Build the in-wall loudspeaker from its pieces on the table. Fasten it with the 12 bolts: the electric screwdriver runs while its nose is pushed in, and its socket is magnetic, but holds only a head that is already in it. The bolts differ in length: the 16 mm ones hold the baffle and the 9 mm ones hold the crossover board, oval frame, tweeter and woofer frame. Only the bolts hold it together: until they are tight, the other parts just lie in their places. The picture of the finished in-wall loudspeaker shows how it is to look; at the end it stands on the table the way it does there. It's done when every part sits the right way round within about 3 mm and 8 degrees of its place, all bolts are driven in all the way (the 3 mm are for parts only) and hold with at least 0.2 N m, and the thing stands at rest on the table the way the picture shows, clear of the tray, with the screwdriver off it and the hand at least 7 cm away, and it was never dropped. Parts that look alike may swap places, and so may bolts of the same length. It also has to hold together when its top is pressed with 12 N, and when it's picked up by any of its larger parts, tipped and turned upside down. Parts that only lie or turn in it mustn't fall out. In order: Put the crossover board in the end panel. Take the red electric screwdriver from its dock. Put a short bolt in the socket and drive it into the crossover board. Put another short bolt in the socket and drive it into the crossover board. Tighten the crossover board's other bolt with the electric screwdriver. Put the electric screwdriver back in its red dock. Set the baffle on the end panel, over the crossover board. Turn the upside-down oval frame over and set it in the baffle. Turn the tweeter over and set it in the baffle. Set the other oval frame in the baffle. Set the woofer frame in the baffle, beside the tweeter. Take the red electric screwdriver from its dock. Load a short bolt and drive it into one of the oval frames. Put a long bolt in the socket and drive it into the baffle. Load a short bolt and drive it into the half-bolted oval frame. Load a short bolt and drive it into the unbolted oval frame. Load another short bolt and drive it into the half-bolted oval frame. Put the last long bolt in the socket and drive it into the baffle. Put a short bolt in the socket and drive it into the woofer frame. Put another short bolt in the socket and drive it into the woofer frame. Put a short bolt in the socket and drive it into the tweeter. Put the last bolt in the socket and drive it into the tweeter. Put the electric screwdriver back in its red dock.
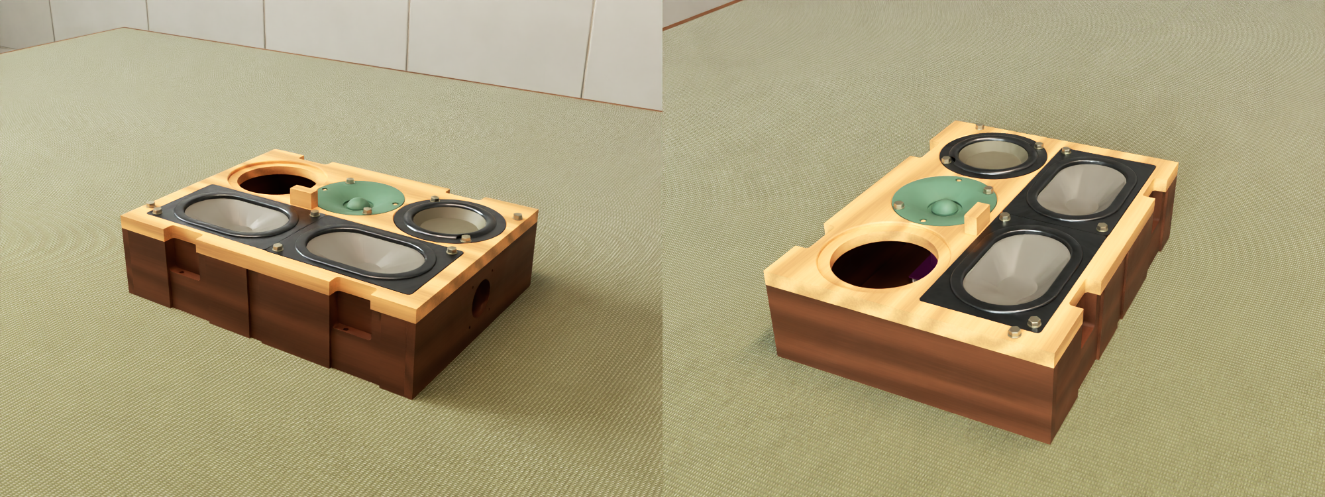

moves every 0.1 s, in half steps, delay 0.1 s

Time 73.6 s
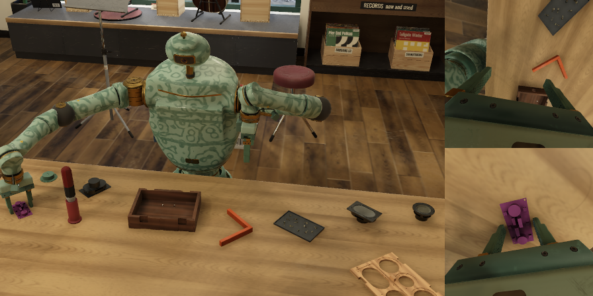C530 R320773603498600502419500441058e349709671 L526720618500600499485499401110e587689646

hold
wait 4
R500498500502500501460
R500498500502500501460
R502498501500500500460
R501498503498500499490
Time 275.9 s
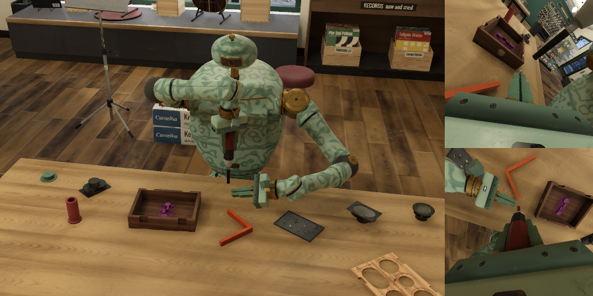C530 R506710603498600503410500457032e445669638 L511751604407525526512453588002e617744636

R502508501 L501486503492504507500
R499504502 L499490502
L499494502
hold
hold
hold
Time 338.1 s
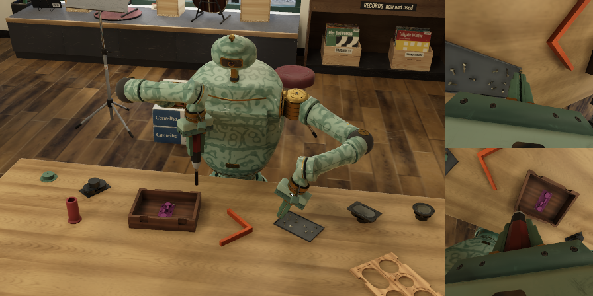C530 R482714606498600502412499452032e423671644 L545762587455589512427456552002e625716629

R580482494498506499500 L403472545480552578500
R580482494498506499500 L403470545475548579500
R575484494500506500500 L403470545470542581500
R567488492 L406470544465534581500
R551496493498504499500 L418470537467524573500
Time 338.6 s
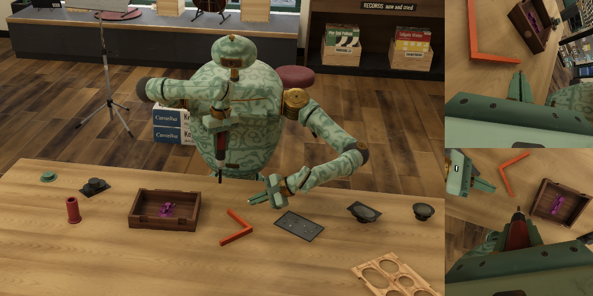C530 R502710604498600503410499456032e442668639 L521754599415546524493444583002e623733634

R536502496 L434470531471518561500
R517506498 L455474522479510541500
R507508499 L476478512488504523500
R502506501 L490484506
L496490503
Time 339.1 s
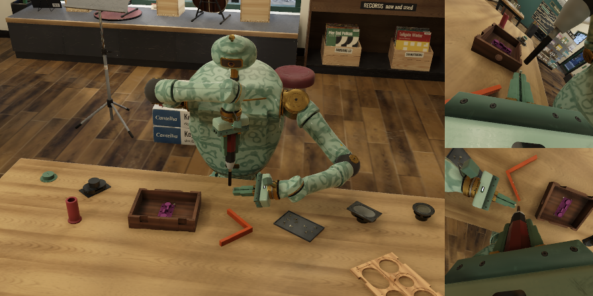C530 R507712603498600502410499457032e446670638 L512748604406522526516459590002e619743636

R499498502
hold
L499498502
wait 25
R501496503500506500504 L501498503499500502497
R509500500500536500500
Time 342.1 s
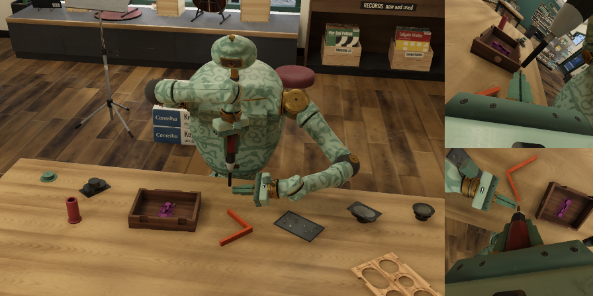C530 R507713602498600502409499458032e446670638 L511748604406521526516459590002e618743636

R519502498500568500500
R516506499500586500500 L500500500500500500504
R508506502500576500500
R499504502500506500500e498512495 L499496502
R497500501500430500500
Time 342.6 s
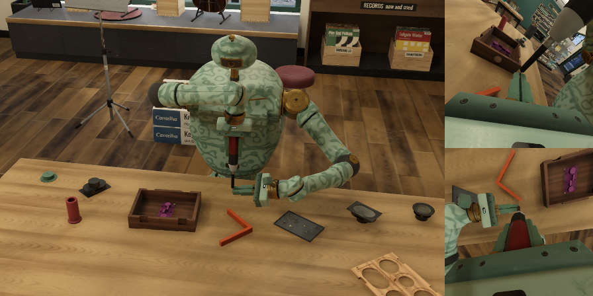C530 R510714603500600503401500512032e449672636 L511748604406521526516460590002e618743636

R498500499500388500500
R498498499499380502500
R498498499499378502500 L501496503495500502500
R499498497500386500500 L499498502490500502500
R498500499498428499500 L500498500482500504500
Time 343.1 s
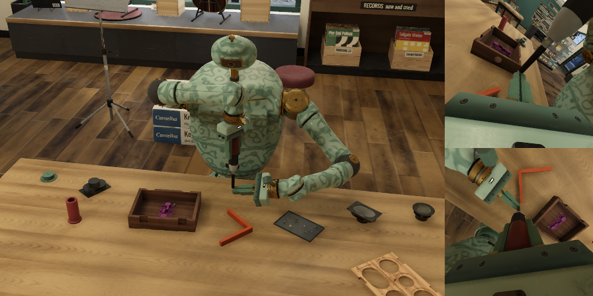C530 R510714601498600502436500423032e448670637 L511748604406521526516462591002e619743636

R500500500497480501500 L499498497475502505500
R501498503497544501500 L499498497468502506500
R503498504499594502500 L499498497468500506500
R501498503500616500500 L499498497468500506500
R501498503500620500500e500518491 L499498497470500505500
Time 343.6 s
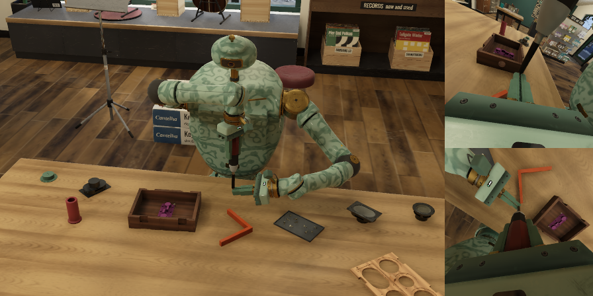C530 R510714601498600502421500439032e449670637 L511748603405523521518485597002e619744637

R501498503500622500500 L498498499479500505500
R501502503499614502500
R501498503499572502500 L499498502497500501500
R499498502499520502500
R499498502499456502500
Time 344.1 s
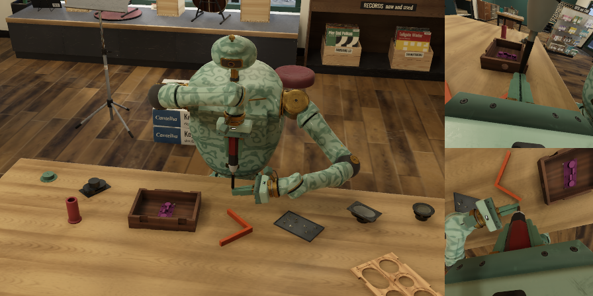C530 R510714603500600503402500519032e449673636 L511748603404523518518498598002e619744638

R499498502500408500500
R499498502500384500500
R497498501498380499500
R497498501498378499500
R498500499500386500500 L501498503500500500490
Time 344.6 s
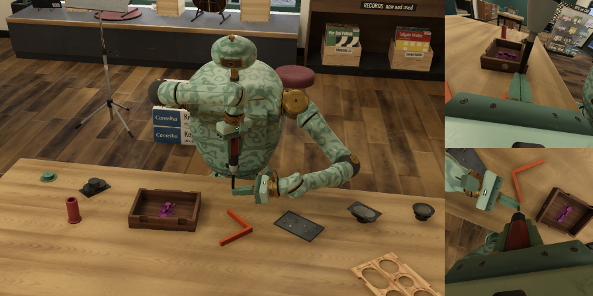C530 R510715601498600502428500430032e448670637 L511748603404523518518498598000e619744638

R500500500500428500500
R502498501500472500500
hold
R501498503
hold
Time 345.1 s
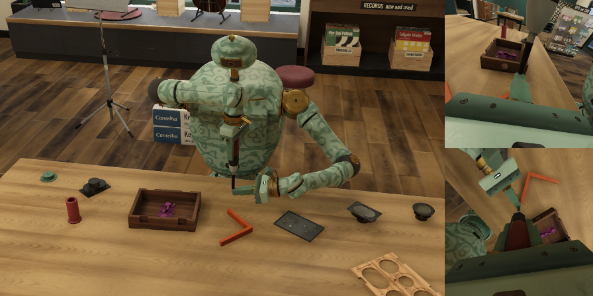C530 R510715601497600501454500411031e449669638 L511748603404523518518498598000e620744638

hold
hold
R501498503498500499500
hold
hold
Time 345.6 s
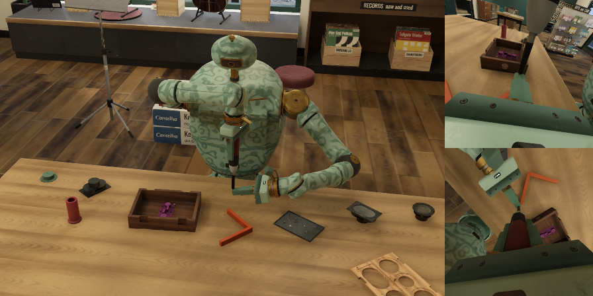C530 R510715601497600501454500411032e448669638 L511748603404523518518498598000e620744638

hold
R501496503500500500490
R499494502
R499492502
hold
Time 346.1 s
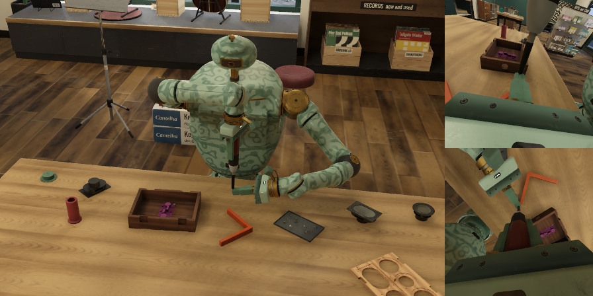C530 R510714601497600501454499411031e448669638 L511748603404523518518498598000e619744638

hold
hold
hold
hold
hold
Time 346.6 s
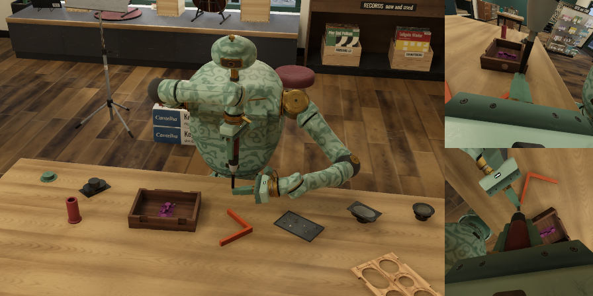C530 R510714601497600501454499411032e449669638 L511748603404523518518498598000e620744638

hold
hold
hold
hold
hold
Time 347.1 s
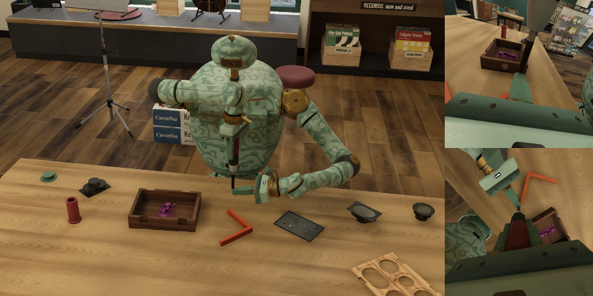C530 R510714601497600501454499411032e449669638 L511748603404523518518498598000e620744638

R495496502
R487496503
R487496504
R494496504
R499490502
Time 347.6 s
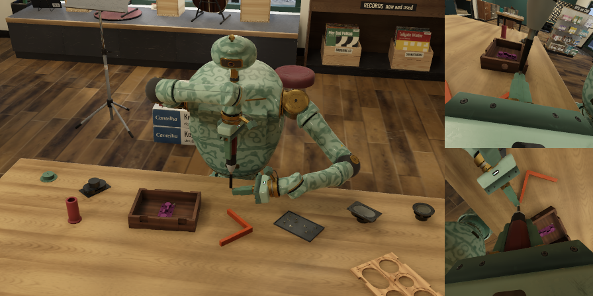C530 R508714601497600501454499411032e447669638 L511748603404523518518498598000e620744638

R502484501
R501480503
R501482503
R499486502
hold
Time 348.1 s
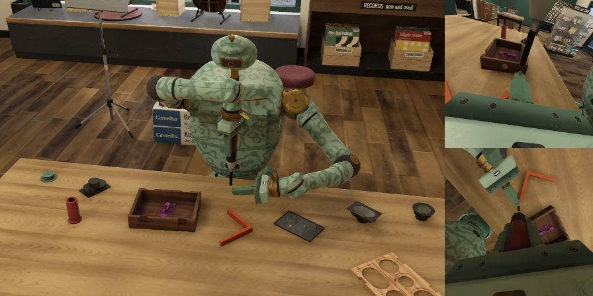C530 R508711601497600501454499411032e447667639 L511748603404523518518498598000e620744638

hold
hold
hold
hold
hold
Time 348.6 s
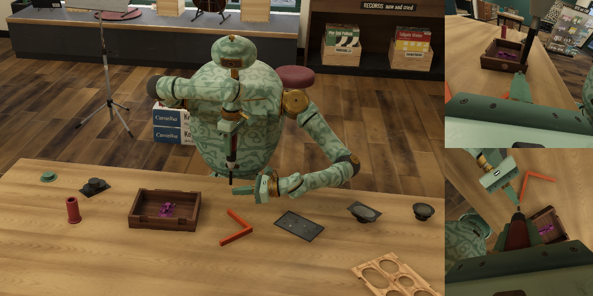C530 R508711601497600501454499411032e447667639 L511748603404523518518498598000e620744638

hold
hold
hold
hold
hold
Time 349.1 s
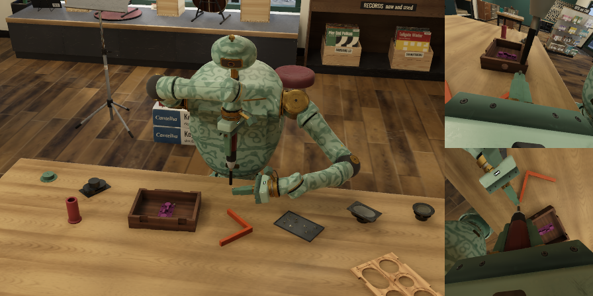C530 R508711601497600501454499411032e447667639 L511748603404523518518498598000e620744638

hold
hold
hold
hold
hold
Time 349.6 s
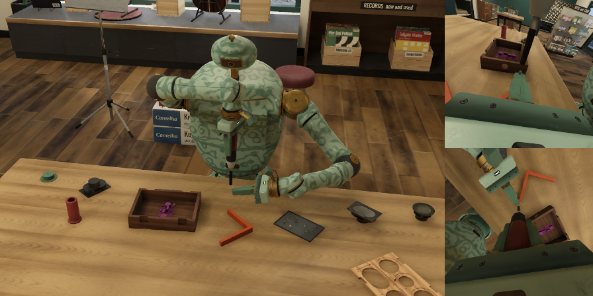C530 R508711601497600501454499411032e447667639 L511748603404523518518498598000e620744638

hold
L499498502500500500504
hold
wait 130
R502496501500504500500 L501500503503500499500
R501498503500512500500 L501500503512500499500
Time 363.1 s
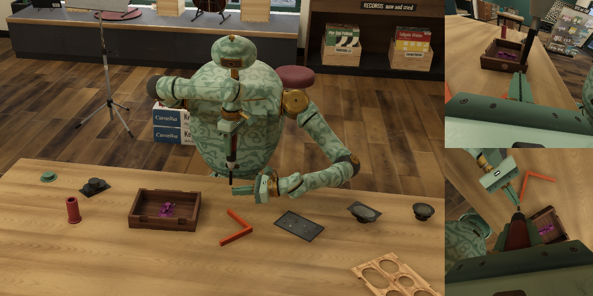C530 R508711601497600501453499412032e448667639 L511748603404523518518497598002e619744638

R499498502498526499500 L503498504524500497500
R498500504498544499500 L501496507539500493500
R498502504500558500500e495514493 L500496509547500492500
R498502504500564500500 L501498507541500494500e496492491
R498502504500560500500e496510495 L502498505528500494500
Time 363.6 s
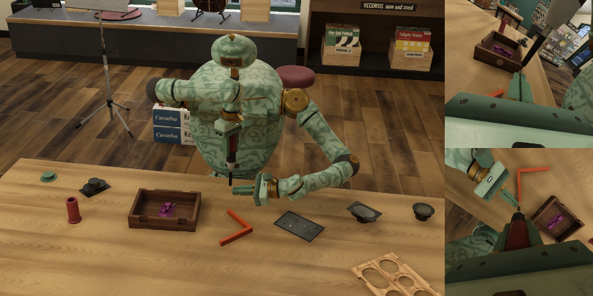C530 R507711602498600501422499437032e447669638 L511747604405521525517466592002e618742637

R499506502500544500500 L501502503515500497500e502504492
R501496503498528499500e497498501
R500500504500514500500 Le502510496
Re500492504
hold
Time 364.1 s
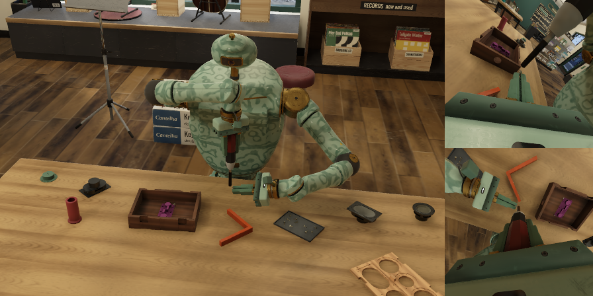C530 R507712603499600502409499458032e446670637 L511748604406521527517460590002e618742636

R500494500
hold
hold
hold
hold
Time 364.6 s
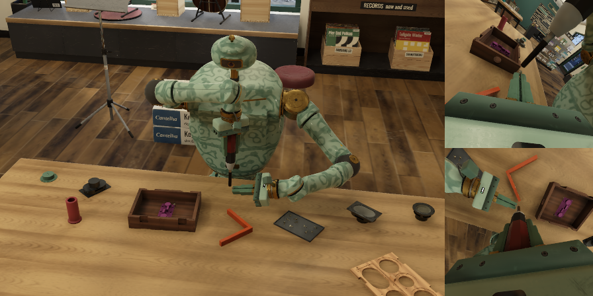C530 R507712602498600502410499457032e446670637 L511748604406520527517460590002e619743636

hold
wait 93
R501496503500502500504
R508498502500528500500
R518502500498562499500
R516506499498584499500
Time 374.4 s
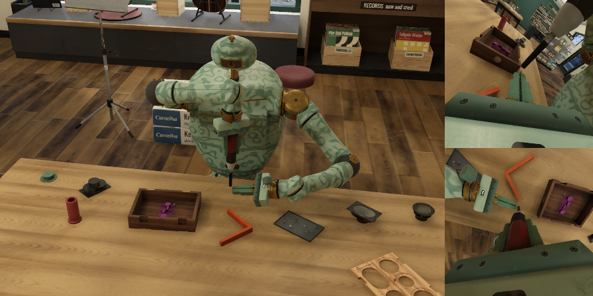C530 R508713602499600502405499470032e447671637 L511748604406520527517460590002e619743636

R508508502500586500500
R501506503500524500500
R499502502500442500500 L500496500
R499500502500392500500 L500494500
R498498499500380500500
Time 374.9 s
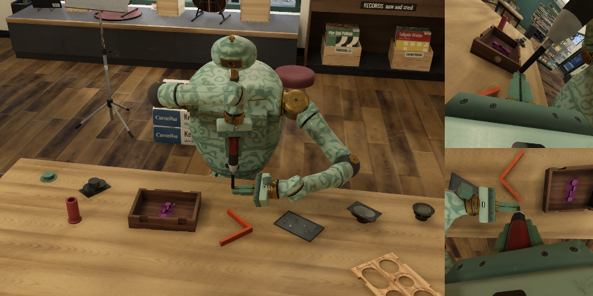C530 R509714602499600502404500471032e448672637 L511748604406521526516459590002e618743635

R498498499500378500500 L499498502497500501500
R498498499500382500500 L499498502492500503490
R498498499498418499500 L500498500482500504500
R499498502498468499500 L501500498475500505500
R501498503500532500500 L499500497470500505500
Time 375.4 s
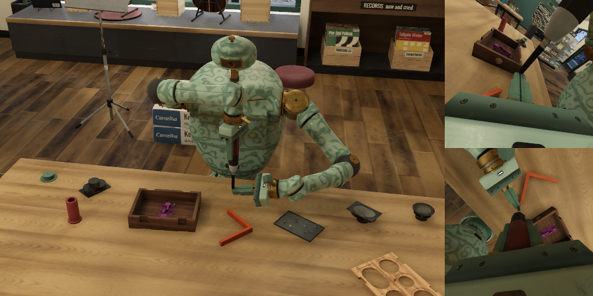C530 R510714601498600501453500412032e448669638 L511748603405521524517468593001e619743636

R501496503500584500500 L498500499468500506500
R503496504500614500500e501514494 L499500497468500506504
R502498505500620500500 L500500500470500505500e503500508
R503498504500620500500 L500500500479500502500
R503496504497618501500 L500496500487500503500
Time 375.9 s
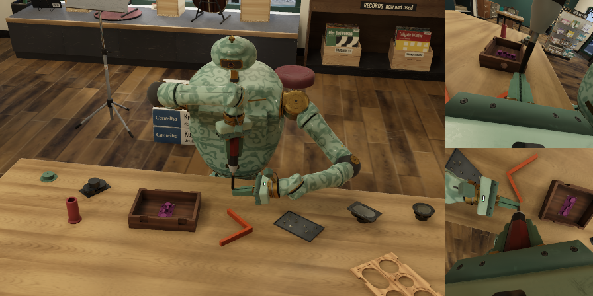C530 R509715602499600503404500473032e448672637 L511748603404523519518495598002e620744637

R501500503499582502500e504514493 L499500502496500500500
R500498500
R499498502500468500500
R500496504498414499500
R499498502500386500500
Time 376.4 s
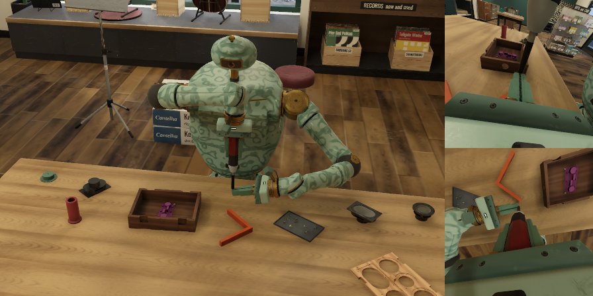C530 R510715603500600502400500502032e448673636 L511748603404523518518498598002e620744638

R498498499499380502500
R500498500500380500500 L502498501499500502490
R499498502500382500500
R499498502498418499500
R499498502500464500500 L499498502500500500504
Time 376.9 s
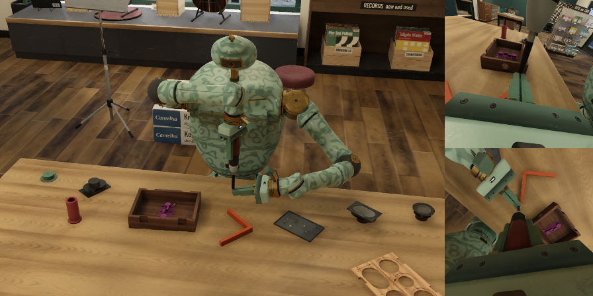C530 R510715601497600501448499415032e448670638 L511749603404523517518499598002e620744638

hold
R501498503501500498500
hold
R501498503
hold
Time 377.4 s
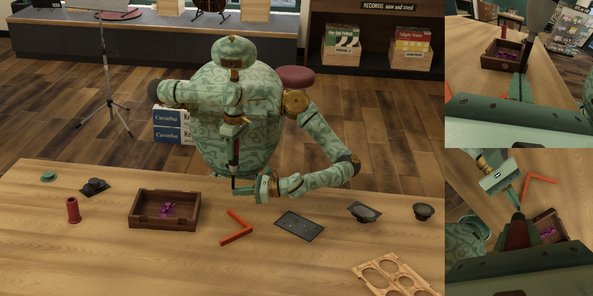C530 R510715601498600500454499411032e448669638 L511749603404523518518499598002e620744638

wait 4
R501498503500500500490
R501496503
R501494503
R501494503501500498500
hold
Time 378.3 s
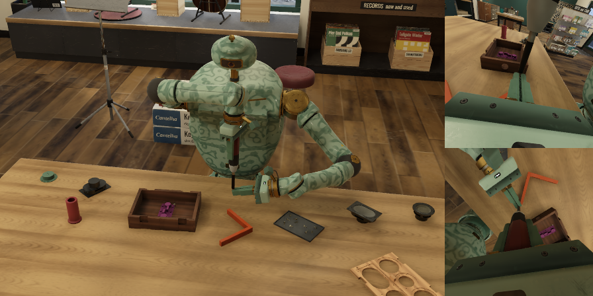C530 R510714601497600500454499411032e448669638 L511748603404523518518499598002e620744638

hold
hold
hold
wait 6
R499496502500500500504
R499494502
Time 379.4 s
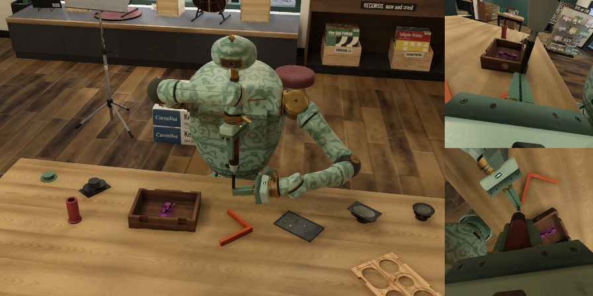C530 R510714601498600501454500411032e448669638 L511749603404523517518499598002e620744638

R499492502 L501498503513500497500
R499494502 L501498507537500494500
L501496507552500491500
R499500502 L501496507552500491500
R501502503 L501496507539500493500
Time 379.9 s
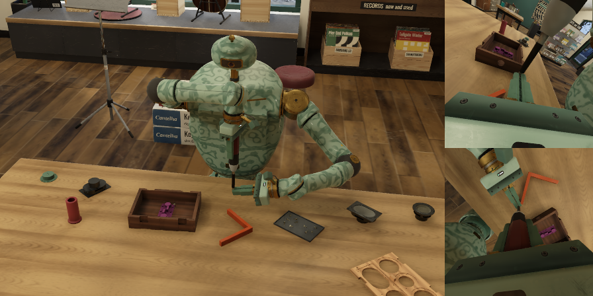C530 R510714601498600501454500411032e448669638 L511748603405522524517468593002e619743636

R501502503
R501500503500522500500 L501496503504500500500
R501500503498568499500
R501500503500604500500e497516492
R500500500500618500500 Le497498501
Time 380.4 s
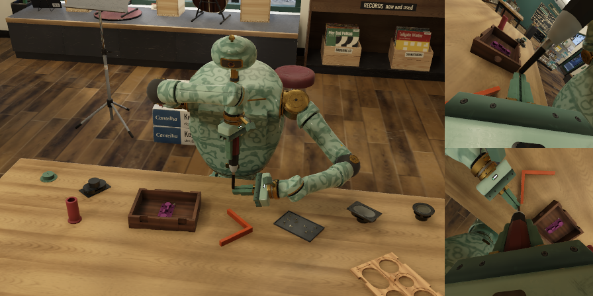C530 R510715602498600501429499429032e448670638 L511748604406521526516459590002e619743636

R500500500500622500500 L499496502497500501500
R501502498500622500500 L499502502495502502490
R501496498497600501500 L501496498487500504500
R501496503497554501500 L502498501478500504504
R499498502497494501500 L500498500470500505500
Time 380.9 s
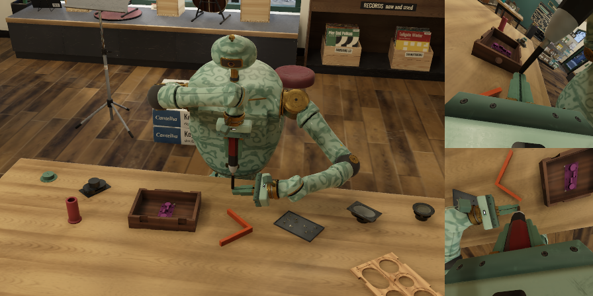C530 R510715603501600503402500521032e448674636 L511748604405522524517468593002e619743636

R497500501499434502500 L499500497468500506500
R499498502497394501500 L498498499468500506500
R499496502497380501500 L499496497470500505500
R499496502497378501500 L498498499475500505500
R500498500498380499500 L500500500485502503500
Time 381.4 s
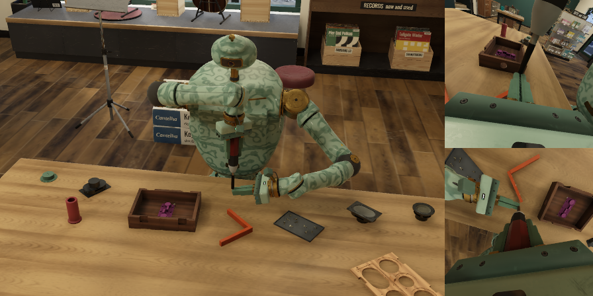C530 R509715602498600501420499440032e448671637 L511748603404523518517495598000e620744638

R500500500501402498500 L499500502493500501490
R502494501499446497500
R503494504499506497500 L499498502
R503494504499566497500 L499498502500500500504
R501496503499604497500
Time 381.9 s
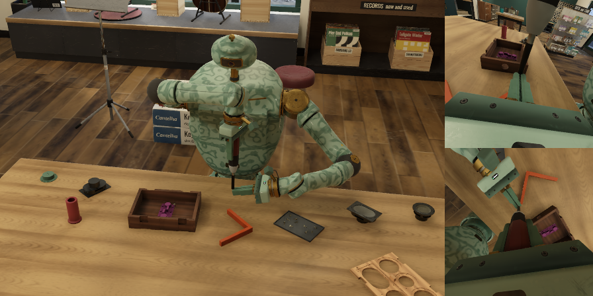C530 R510715601497600501444499417032e448669638 L511748603404523518518498598002e620744638

R504498502499620497500
R504498502498622499500e502518492
R504498502500622500500 Le501500498
R500502500500598500500
R499496502498552499500
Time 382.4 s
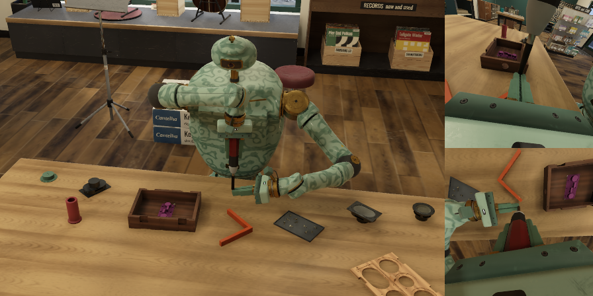C530 R510715602500600503400499508032e449673636 L511749602404523517518498598002e620745638

R500498504500516500500
R500498500
hold
hold
R501496503498500499490
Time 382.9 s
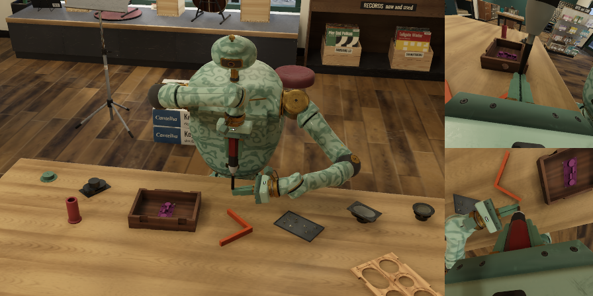C530 R510715603500600503402500521032e449673636 L511749603404523517518498598001e620744638

hold
R500494500
hold
hold
R501496503
